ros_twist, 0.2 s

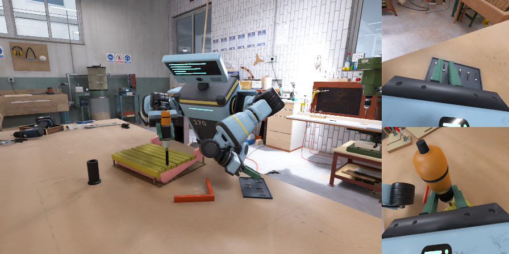R 673 180 944, 50 66 -56, 79 -61 0, 35. L 482 460 795, -48 72 -50, 84 55 0, 13. Base. Camera 1240 719 1153, -78 -59 -22, -60 80 0

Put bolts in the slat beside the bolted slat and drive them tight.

right_twist: {linear: {x: -0.004, y: 0.002, z: 0.000}, angular: {x: 0.00, y: 0.00, z: 0.00}}
right_gripper: {position: 0.000}
left_twist: {linear: {x: 0.000, y: 0.000, z: 0.000}, angular: {x: 0.00, y: 0.00, z: 0.00}}
left_gripper: {position: 0.013}
cmd_vel: {linear: {x: 0.000, y: 0.000}, angular: {z: 0.00}}
